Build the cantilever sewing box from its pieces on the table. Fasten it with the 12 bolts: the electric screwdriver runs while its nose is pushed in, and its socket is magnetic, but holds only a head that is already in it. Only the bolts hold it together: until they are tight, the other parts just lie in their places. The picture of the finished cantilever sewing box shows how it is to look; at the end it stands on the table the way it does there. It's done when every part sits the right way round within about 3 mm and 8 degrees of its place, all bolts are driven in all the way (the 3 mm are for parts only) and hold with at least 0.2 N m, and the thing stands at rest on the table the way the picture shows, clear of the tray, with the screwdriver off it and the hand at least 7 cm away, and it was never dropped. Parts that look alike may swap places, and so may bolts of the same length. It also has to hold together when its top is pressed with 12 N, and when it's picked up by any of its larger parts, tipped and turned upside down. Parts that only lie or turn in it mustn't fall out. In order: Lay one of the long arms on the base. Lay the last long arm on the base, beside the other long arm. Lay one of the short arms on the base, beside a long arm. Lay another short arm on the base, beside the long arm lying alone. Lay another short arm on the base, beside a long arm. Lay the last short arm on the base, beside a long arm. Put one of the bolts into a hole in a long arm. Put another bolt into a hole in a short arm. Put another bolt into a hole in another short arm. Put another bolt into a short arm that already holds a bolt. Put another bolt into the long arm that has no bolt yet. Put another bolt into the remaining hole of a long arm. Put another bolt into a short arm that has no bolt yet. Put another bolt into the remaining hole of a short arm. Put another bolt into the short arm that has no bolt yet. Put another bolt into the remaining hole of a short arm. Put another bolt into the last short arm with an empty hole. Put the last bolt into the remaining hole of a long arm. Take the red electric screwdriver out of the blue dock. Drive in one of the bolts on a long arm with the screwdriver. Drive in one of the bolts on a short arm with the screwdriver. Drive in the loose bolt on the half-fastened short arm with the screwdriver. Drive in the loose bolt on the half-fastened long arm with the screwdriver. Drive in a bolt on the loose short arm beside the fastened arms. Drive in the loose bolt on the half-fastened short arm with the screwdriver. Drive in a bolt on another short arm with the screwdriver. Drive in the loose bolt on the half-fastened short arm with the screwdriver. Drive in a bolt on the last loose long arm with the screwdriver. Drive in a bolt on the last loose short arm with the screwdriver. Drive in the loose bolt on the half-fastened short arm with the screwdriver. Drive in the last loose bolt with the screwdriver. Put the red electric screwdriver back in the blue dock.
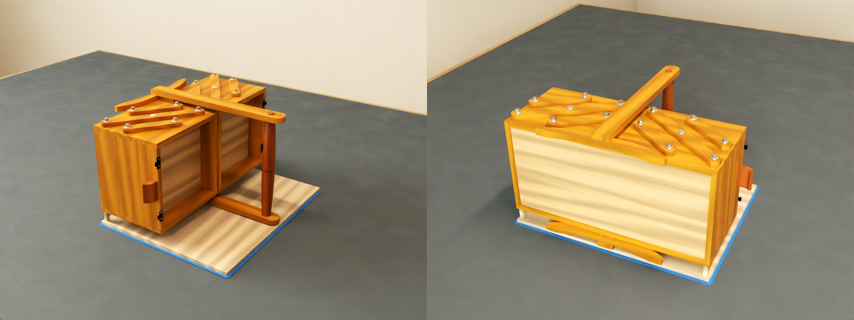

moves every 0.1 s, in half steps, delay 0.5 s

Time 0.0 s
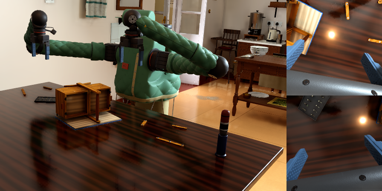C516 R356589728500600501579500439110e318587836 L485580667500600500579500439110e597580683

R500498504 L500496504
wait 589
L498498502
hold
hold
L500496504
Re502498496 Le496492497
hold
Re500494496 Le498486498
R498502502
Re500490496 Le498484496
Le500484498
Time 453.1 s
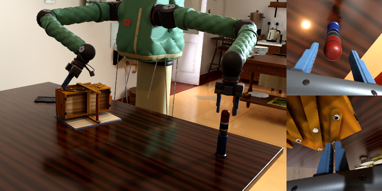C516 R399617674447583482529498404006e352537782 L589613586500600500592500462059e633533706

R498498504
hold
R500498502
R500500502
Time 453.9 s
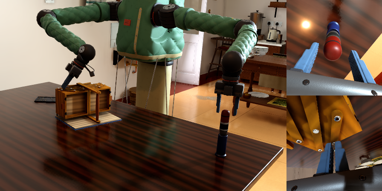C516 R399617674447583482529498404006e352537782 L589613586500600500592500462059e633533706

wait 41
R500498502500500500515
R500498502500500500504
hold
R498496504
hold
hold
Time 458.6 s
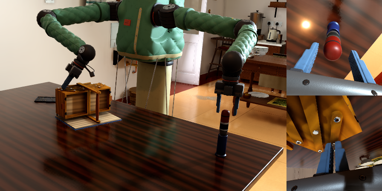C516 R399618674447583482529498404006e352538782 L589613586500600500592500462059e633533706

R500488504
R501466506
R494448521504498500500
R480446551516492498500
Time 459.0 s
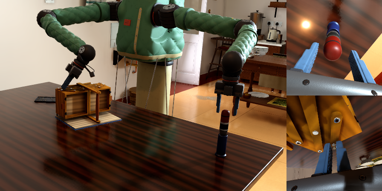C516 R399618674447583482529498404010e352538782 L589613586500600500592500462059e633533706

R469458578528484497504
R465478593539476493500
R465500595547472490503
R465512591549472488500
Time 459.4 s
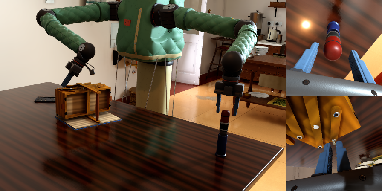C516 R399613675447583482529498404010e352536782 L589613586500600500592500462059e633533706

R466518587549472486500
R466524587546470484500
R466528589546468480503
R466534589546470478500
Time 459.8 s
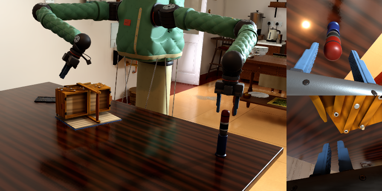C516 R393607691452588494543517411014e343528790 L589612587500600500592500462059e633533706

R464538587544470477505
R466540583541470473500
R469540580541470471500
R469548580541470469500
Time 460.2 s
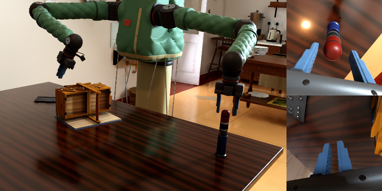C516 R386611709460591515563539433013e336527799 L589613586500600500592500462059e632533705

R469552576538470467500e494520515
R468554572536472463500e497514508
R470558566534474462505
R473566564532476462500
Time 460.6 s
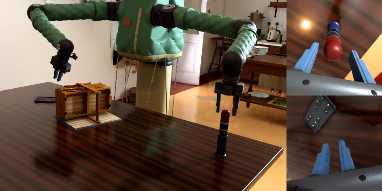C516 R379619726471589535583542462018e330531809 L589613586500600500592500462059e633533705

R472566556526478465500
R477568545519484472497
R484564532512490482500
R490552519
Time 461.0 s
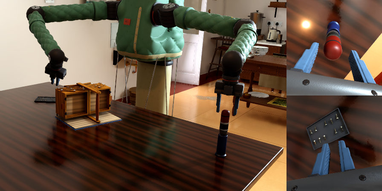C516 R372631742483583554596525491018e326534815 L589613586500600500592500462059e632532705

R497534510502498498500
R498514504
hold
hold
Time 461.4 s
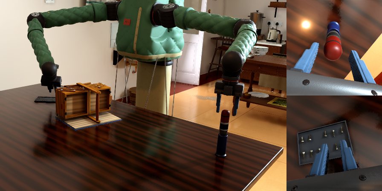C516 R367645752494575566600502507023e325545820 L589613586500600500592500462059e632533705

hold
hold
hold
hold
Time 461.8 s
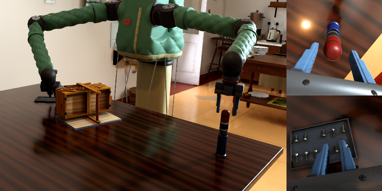C516 R366652754494574567600500509020e326550820 L589613586500600500592500462059e632533705

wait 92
R500502504500500500492
R500512504500502500500
R502520504
R502520504498502500500
R500516504498502500500
R499512506e508508485
R498506504
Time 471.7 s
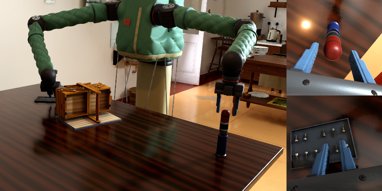C516 R366652754494574567600500509020e326550820 L589613586500600500592500462059e632533705

R500500502
hold
R500500502500500500488
hold
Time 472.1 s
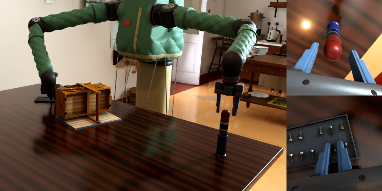C516 R366657754495574567600500507012e327553820 L589613586500600500592500462059e632533705

hold
hold
hold
hold
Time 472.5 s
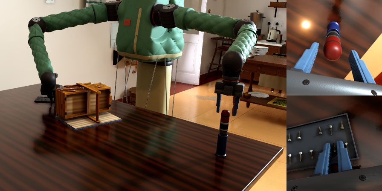C516 R366657754495574567600500507012e327552819 L589613586500600500592500462059e632533705

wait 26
R500496504
R502476502
R504452498498506504500
R512432484498518516500
R521426477499532526500
R524432469498542536500
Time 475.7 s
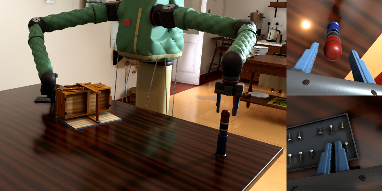C516 R366657754495574567600500507006e327552819 L589613586500600500592500462059e632533705

R525444471497548541500
R526448469497550543500e522450447
R528450468497552543500e527436438 Le482504484
R530450464497552543500
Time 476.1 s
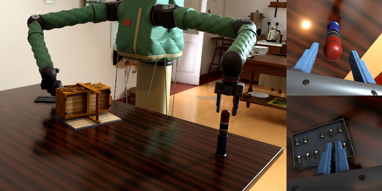C516 R368647752495574567600508498006e326548820 L589613586500600500592500462059e632533705

R530454464495550543500
R528458464497550543500
R530458462497550543500e534474450
R531458460497552543500 Le480510484
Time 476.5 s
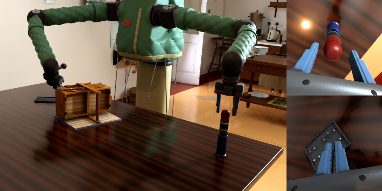C516 R374636745497574567586536465006e328540814 L589613586500600500592500462059e632534705

R532460462497552543500
R532466462497550543500e540480447
R533458458497550543500 Le482512484
R535464457497550543500e548476444
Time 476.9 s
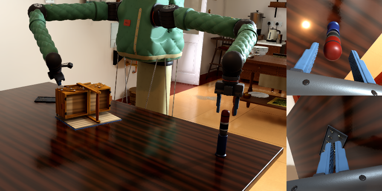C516 R380627736498575566552557437006e332530805 L589613586500600500592500462059e632533705

R537470459499552542500 Le482520484
R537462457497552543500
R535470459497550543500
R537476459499550540500
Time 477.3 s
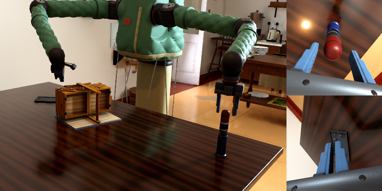C516 R387618727499575566506566425006e338523797 L589612586500600500592500462059e632532705

R537474457499552540500
R537476457497552543500
R537478457499550542500
R541480455499552542500e572488443
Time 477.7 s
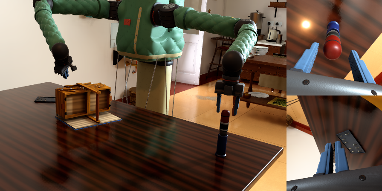C516 R395612717500576565457559431006e346515788 L589613586500600500592500462059e633532705

R543484453499552542500
R544490448499550540500e574516445
R544502448498544536500 Le480510482
R539520453499532528500e572546447
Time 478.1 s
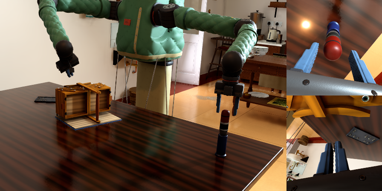C516 R403608707501576565420539455006e355511779 L589613586500600500592500462059e633532705

R532534462500520518500
R518542482499510508500
R505532495
R500516502
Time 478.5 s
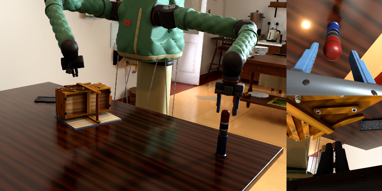C516 R412606696502577564401512489006e367507770 L590613586500600500592500462059e633533706

R500502504
R500496504
hold
hold
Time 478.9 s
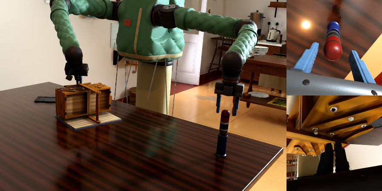C516 R418613689502577564400500503006e377514763 L589613586500600500592500462059e633532706

hold
hold
hold
hold
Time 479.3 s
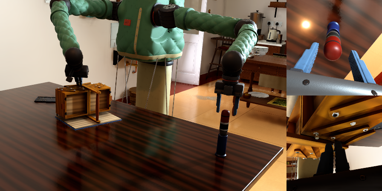C516 R418614689502577564400500503006e378515762 L589613586500600500592500462059e633532706

hold
hold
hold
hold
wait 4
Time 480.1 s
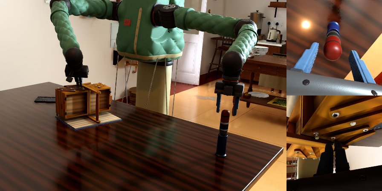C516 R418614689502577564400500502006e378515762 L589613586500600500592500462059e633532706

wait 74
R498502504500500502500
R498506504500500504500
R500506504
R500504504
R501504506
hold
R499500506
R499500506
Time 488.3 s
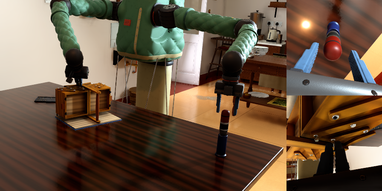C516 R418616689500577564400499503006e378516762 L589613586500600500592500462059e633532706

R498500504
hold
R500498500
hold
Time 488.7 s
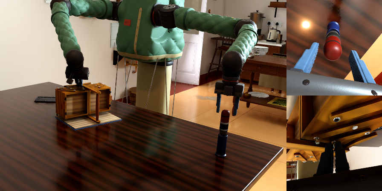C516 R418617689500577564400498502006e378516762 L589613586500600500592500462059e633532706

R502500502
hold
hold
R499498506
